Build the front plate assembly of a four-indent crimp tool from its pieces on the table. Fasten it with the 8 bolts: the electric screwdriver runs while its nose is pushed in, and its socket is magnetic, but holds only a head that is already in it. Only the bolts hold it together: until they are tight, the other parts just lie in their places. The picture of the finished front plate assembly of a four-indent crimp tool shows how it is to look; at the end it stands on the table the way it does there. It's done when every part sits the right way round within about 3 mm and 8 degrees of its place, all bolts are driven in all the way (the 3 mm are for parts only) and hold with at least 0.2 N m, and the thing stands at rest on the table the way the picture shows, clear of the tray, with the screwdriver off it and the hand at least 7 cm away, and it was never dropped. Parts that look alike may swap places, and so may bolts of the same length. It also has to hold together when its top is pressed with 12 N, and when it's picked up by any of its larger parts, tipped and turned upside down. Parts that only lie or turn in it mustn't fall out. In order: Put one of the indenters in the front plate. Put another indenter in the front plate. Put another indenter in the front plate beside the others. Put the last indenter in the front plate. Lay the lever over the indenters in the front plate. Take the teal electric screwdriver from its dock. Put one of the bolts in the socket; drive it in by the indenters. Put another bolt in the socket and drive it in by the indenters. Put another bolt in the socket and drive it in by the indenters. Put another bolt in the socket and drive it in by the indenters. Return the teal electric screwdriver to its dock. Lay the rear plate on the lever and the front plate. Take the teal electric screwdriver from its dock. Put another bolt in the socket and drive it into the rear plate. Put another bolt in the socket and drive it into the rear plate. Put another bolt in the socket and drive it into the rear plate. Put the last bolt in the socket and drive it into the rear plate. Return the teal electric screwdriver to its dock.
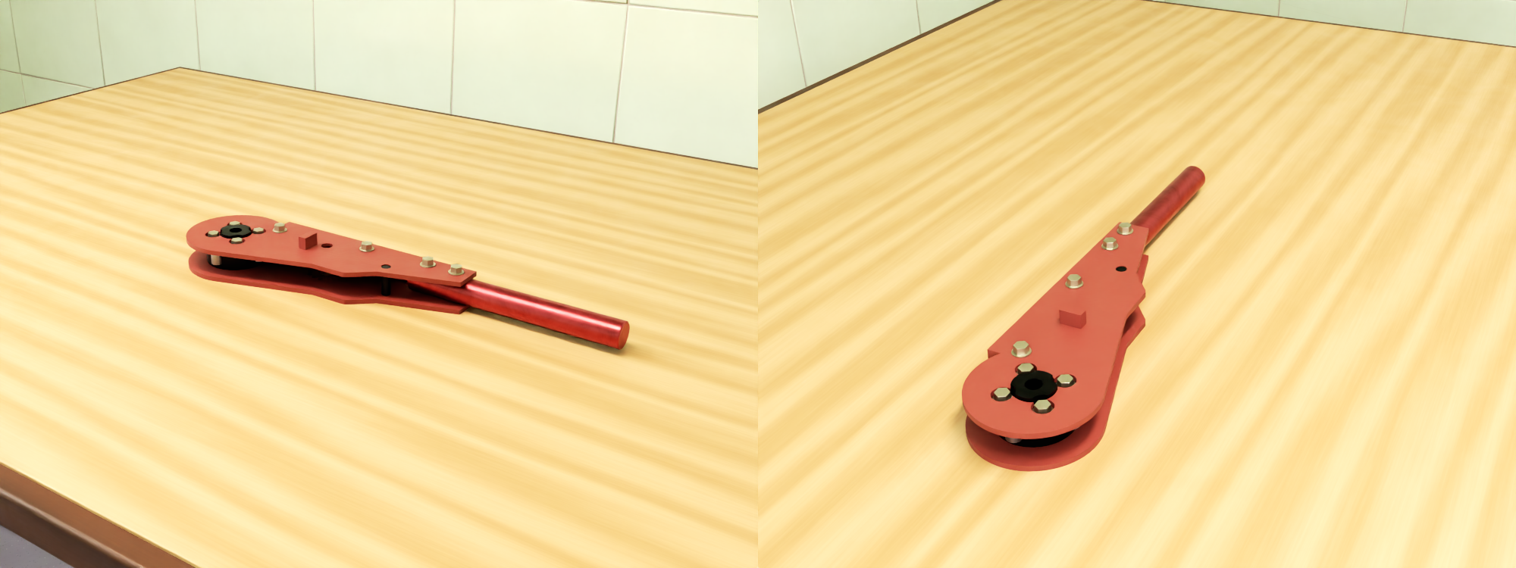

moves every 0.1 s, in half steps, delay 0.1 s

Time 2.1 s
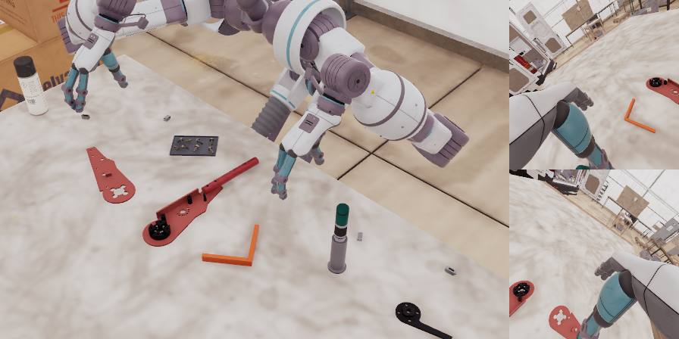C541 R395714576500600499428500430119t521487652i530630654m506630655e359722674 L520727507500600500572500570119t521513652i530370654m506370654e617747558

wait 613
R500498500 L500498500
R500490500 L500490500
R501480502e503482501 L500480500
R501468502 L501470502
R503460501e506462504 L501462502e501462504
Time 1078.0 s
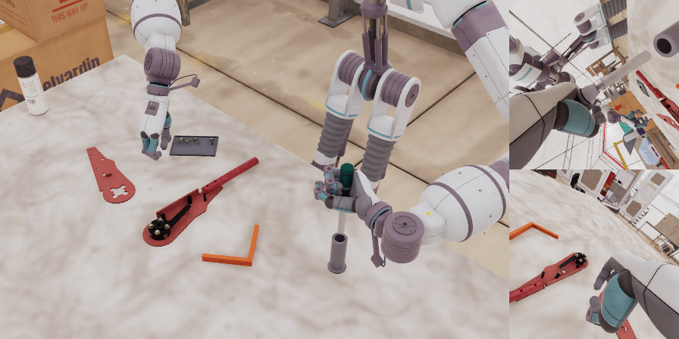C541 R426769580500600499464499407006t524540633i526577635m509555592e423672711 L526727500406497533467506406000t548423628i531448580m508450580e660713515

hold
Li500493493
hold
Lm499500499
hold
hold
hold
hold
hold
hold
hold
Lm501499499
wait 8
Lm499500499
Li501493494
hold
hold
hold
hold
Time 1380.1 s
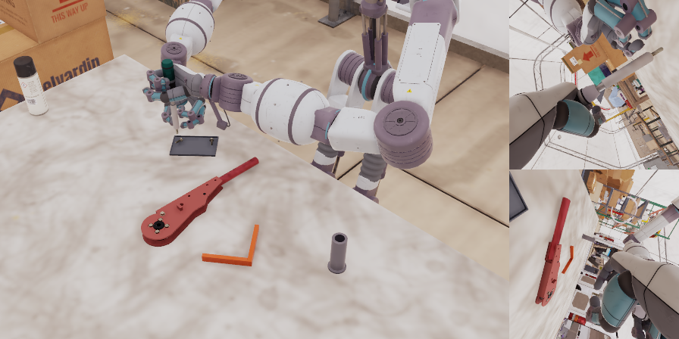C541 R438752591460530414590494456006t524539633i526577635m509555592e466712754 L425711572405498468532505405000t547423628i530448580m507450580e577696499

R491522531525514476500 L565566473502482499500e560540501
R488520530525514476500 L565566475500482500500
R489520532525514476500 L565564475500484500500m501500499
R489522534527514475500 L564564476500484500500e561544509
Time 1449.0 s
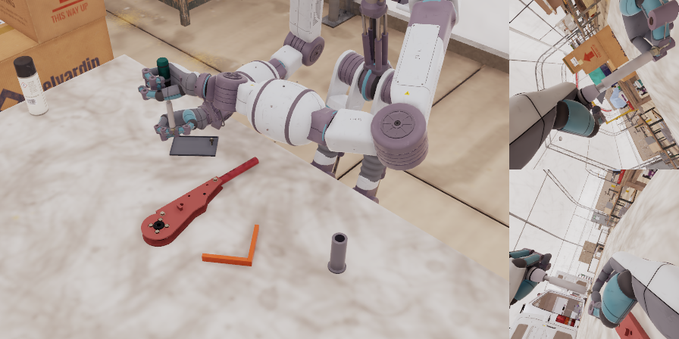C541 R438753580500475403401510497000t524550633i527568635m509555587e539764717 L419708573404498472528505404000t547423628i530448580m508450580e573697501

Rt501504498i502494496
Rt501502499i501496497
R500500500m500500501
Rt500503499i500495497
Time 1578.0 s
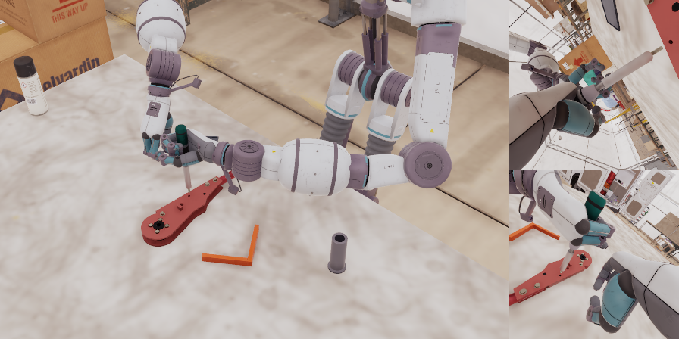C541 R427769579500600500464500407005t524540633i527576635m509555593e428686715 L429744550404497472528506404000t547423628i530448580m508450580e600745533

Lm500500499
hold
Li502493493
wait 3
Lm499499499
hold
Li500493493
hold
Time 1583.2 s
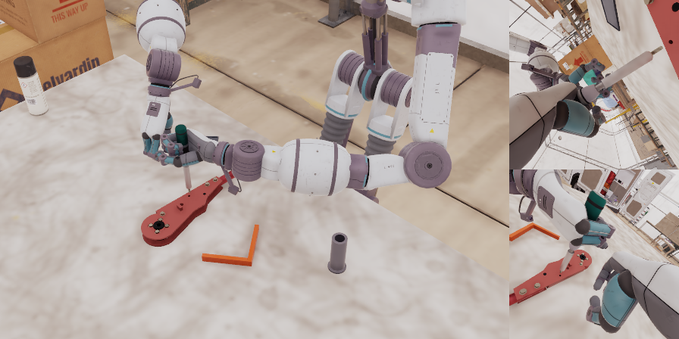C541 R427769579500600500464500407005t524540633i527576635m509555593e428686715 L429744550404497472528506404000t547423628i530448580m508450580e600745533

L497504503
L495508504
L497510503
L498510501
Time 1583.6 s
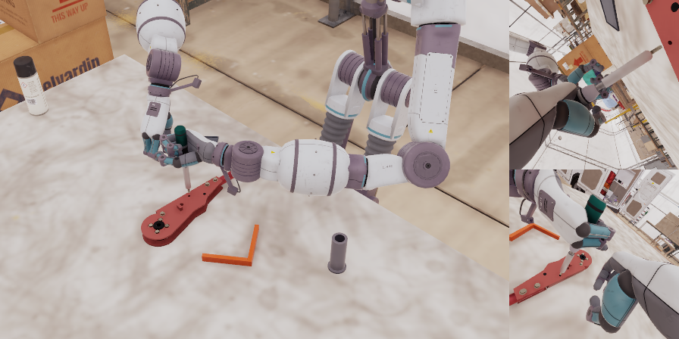C541 R427769579500600500464500407005t524540633i527576635m509555593e428686715 L428745550404497472528506404000t548423628i531448580m508450580e600746534

L500510500i500493494m499500498
L499506498
L500506500
L500502500m500499499
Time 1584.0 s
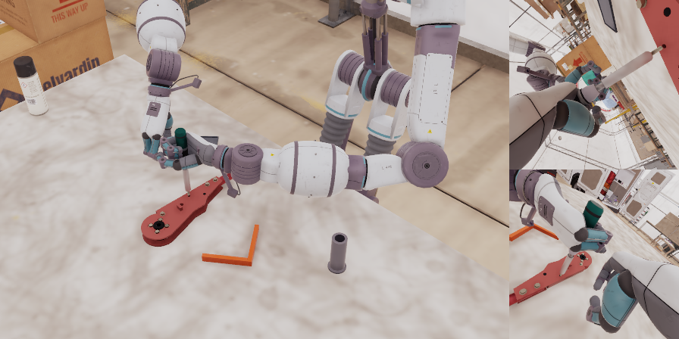C541 R427769579500600500464500407005t524540633i527576635m509555593e428686715 L428747550404497472528506404000t547423628i530448580m507450580e600747536

L500504500
Li501493493
L500502500
hold
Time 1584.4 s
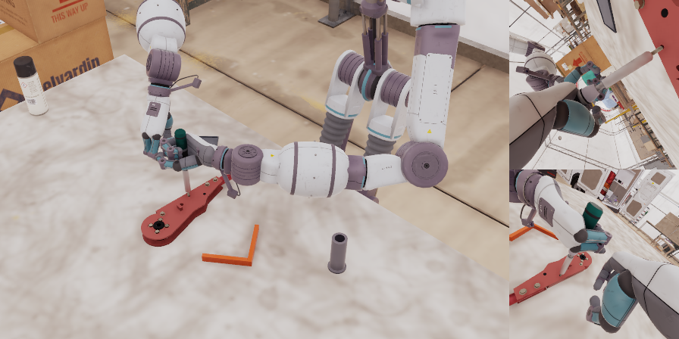C541 R427769579500600500464500407005t524540633i527576635m509555593e428686715 L428748550404497472528506404000t547423628i530448580m507450580e600748536

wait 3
L500500500
hold
hold
L500502500
hold
hold
L500502500
Lm501500499
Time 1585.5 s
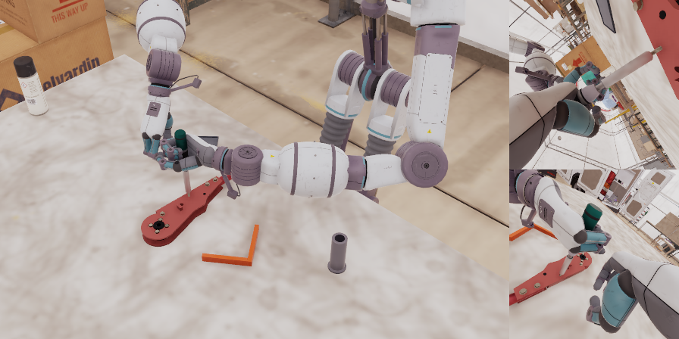C541 R427769579500600500464500407005t524540633i527576635m509555593e428686715 L428748550404497472528506404000t547423628i530448580m507450580e600748537

L501504502
L500504500
L500508500
L500506500
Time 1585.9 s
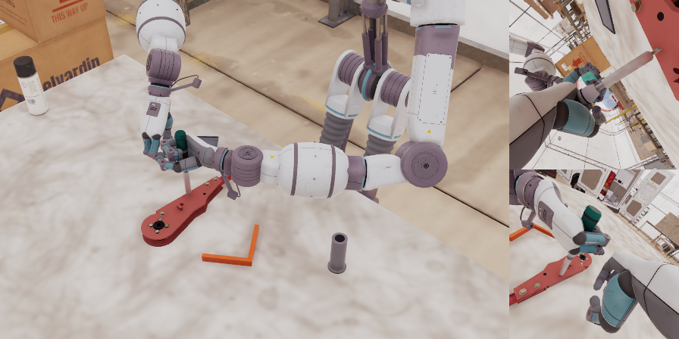C541 R427769579500600500464500407005t524540633i527576635m509555593e428686715 L428749550404497472527505404000t547423628i530448580m508450580e600749538

L500506500
L500504500
L500504500m499499499
L500502500
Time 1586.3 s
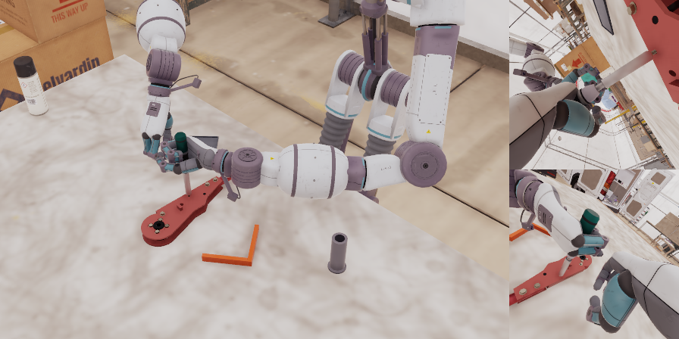C541 R427769579500600500464500407005t524540633i527576635m509555593e428686715 L428751550404497472527505404000t547423628i530448580m508450580e600749539

L500502500
L500502500
L500502500
L502504499
hold
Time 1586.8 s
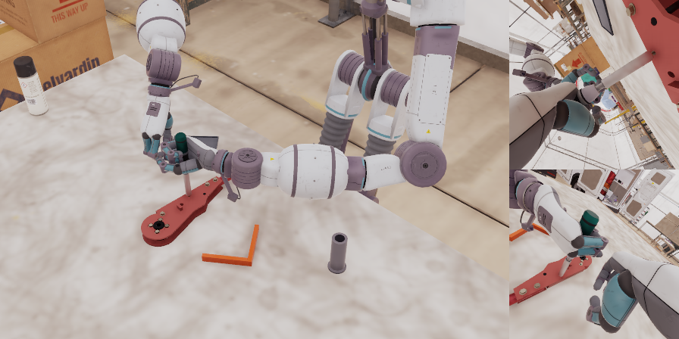C541 R427769579500600500464500407005t524540633i527576635m509555593e428686715 L428751550404497472527506404000t547423628i530448580m507450580e600749539

L500500500i502493493
hold
hold
Lm501500499
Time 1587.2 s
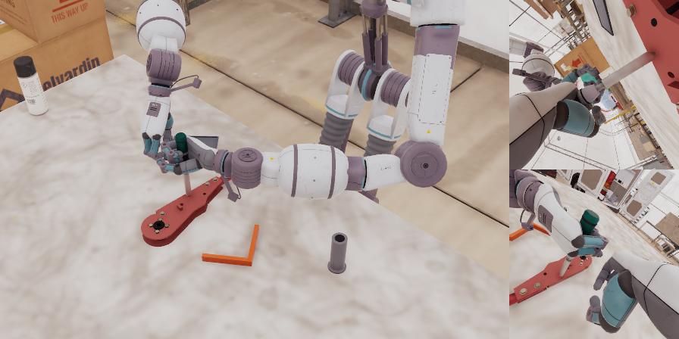C541 R427769579500600500464500407005t524540633i527576635m509555593e428686715 L428751550404498472527505404000t547423628i530448580m507450580e600749538

Li501493493
L500500500
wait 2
L500502500501500502500
L500506500500500504500
L500508500
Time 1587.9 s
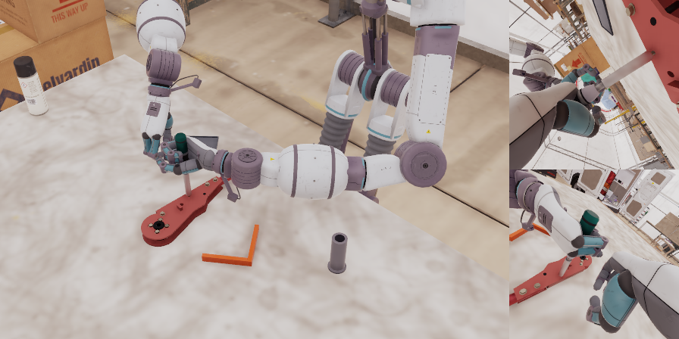C541 R427769579500600500464500407005t524540633i527576635m509555593e428686715 L428751550404497473527505404000t547423628i530448580m508450580e599750540

L500508500m499500499
L500508500
hold
hold
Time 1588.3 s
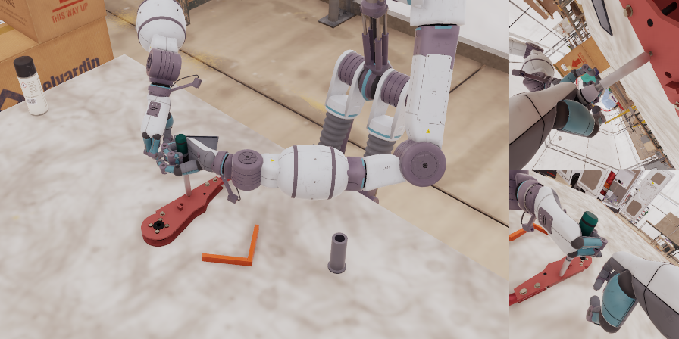C541 R427769579500600500464500407005t524540633i527576635m509555593e428686715 L428752550404497472527506404000t547423628i530448580m507450580e599750540

L501506502
Li500493493
hold
L500506500
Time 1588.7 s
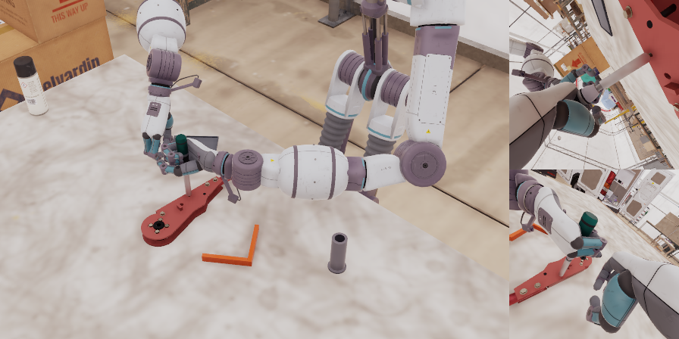C541 R428769579500600500464500407005t524540633i527576635m509555593e428686715 L428752550404497472528506404000t547423628i529448580m507450580e600750540

Li501493493m501499498
hold
L499506503
hold
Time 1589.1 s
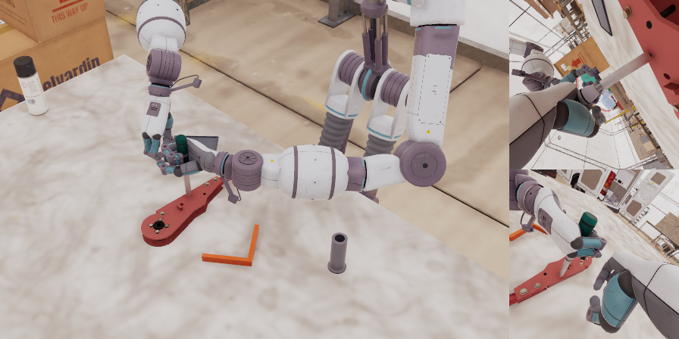C541 R427769579500600500464500407005t524540633i527576635m509555593e428686715 L428752550404497472528506404000t547423628i530448580m508450580e600750540

L501506502m500499499
L501506502
L501506502i502493493
hold
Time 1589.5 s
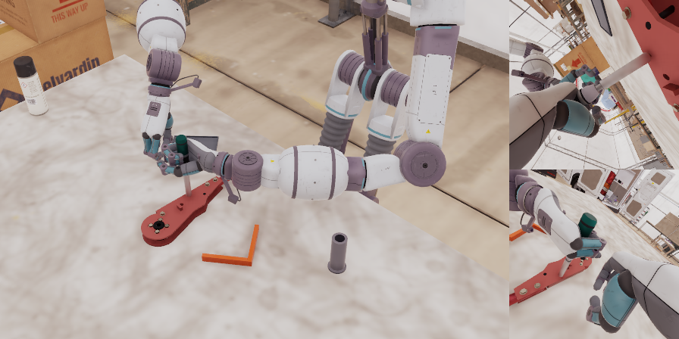C541 R427769579500600500464500407005t524540633i527576635m509555593e428686715 L428753550404497472528506404000t547423628i530448580m508450580e600750540

hold
hold
hold
L501506502
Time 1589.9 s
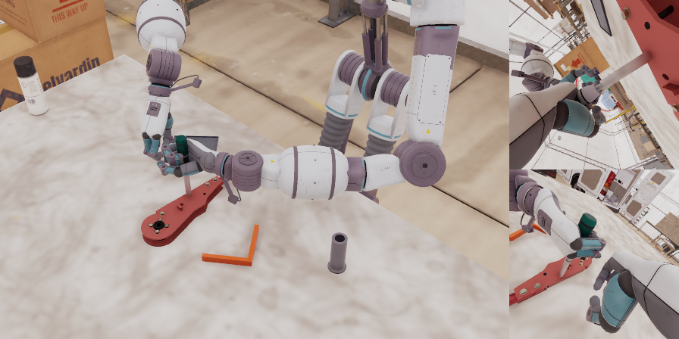C541 R427769579500600500464500407005t524540633i527576635m509555593e428686715 L428753550404497472527506404000t547423628i530448580m508450580e600750540

hold
L499506503i501493493
L499506503
hold
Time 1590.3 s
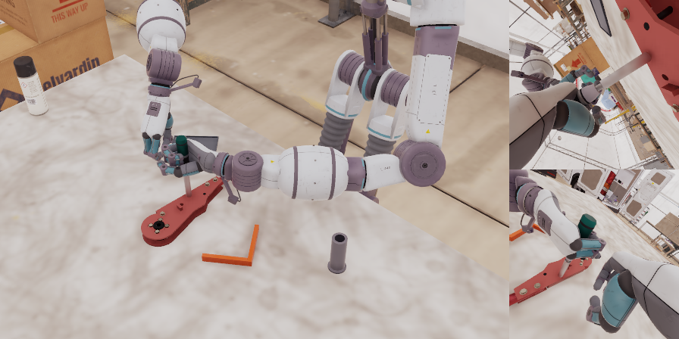C541 R427769579500600500464500407005t524540633i527576635m509555593e428686715 L428753550404497472527506404000t547423628i530448580m508450580e599751541

Lm499500499
L500506500
hold
hold
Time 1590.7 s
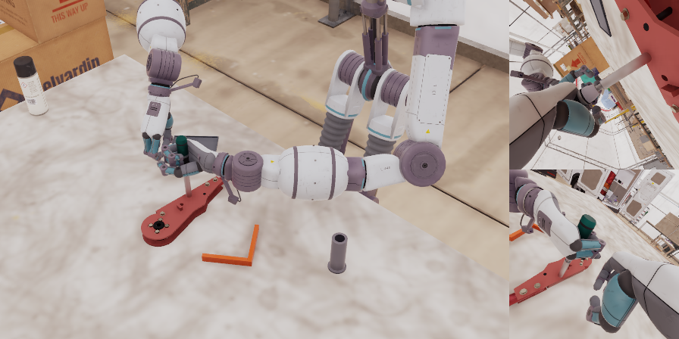C541 R427769579500600500464500407005t524540633i527576635m509555593e428686715 L428753550404497472528506404000t547423628i530448580m507450580e600751541

hold
Lm501499499
L501506502
hold
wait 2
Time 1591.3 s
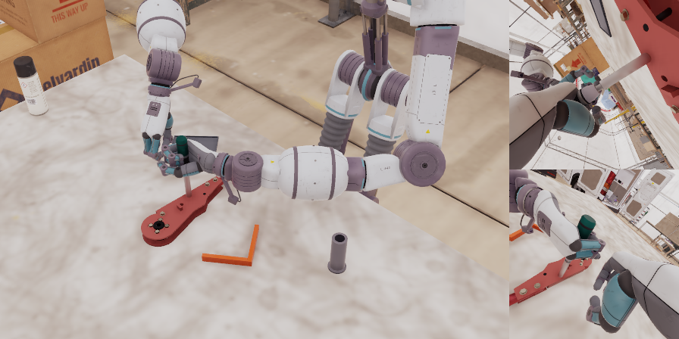C541 R427769579500600500464500407005t524540633i527576635m509555593e428686715 L428753550404497472527506404000t547423628i530448580m508450580e600751541

hold
hold
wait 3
L500504500
L500502500
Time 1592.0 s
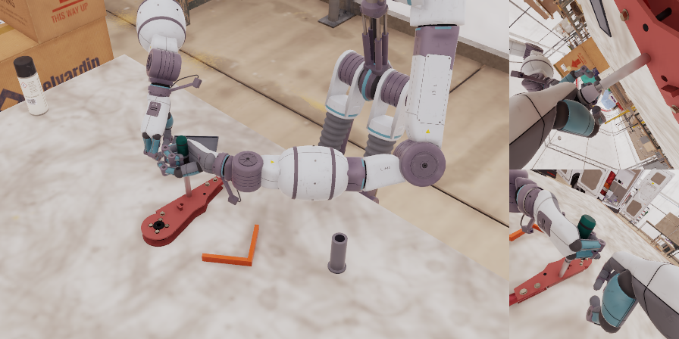C541 R427769579500600500464500407005t524540633i527576635m509555593e428686715 L428753550404497472527506404000t547423628i530448580m508450580e600751541

L499498503499500503500
L499498503
L498498501m499500500
L501500502i500493494
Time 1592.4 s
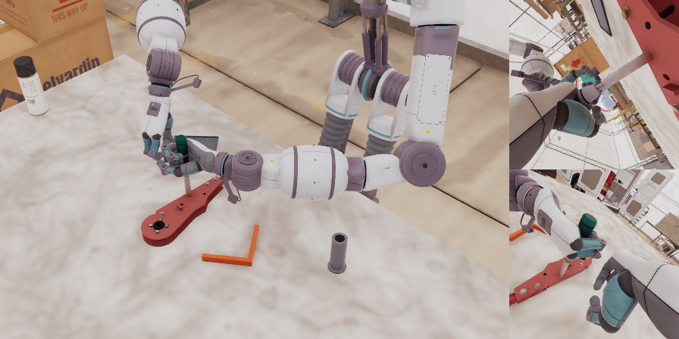C541 R427769579500600500464500407005t524540633i527576635m509555593e428686715 L428753550404497472527506404000t547423628i530448580m508450580e599750540

L501502502
L500506500
L498508501
L500508500499500503500m501499499
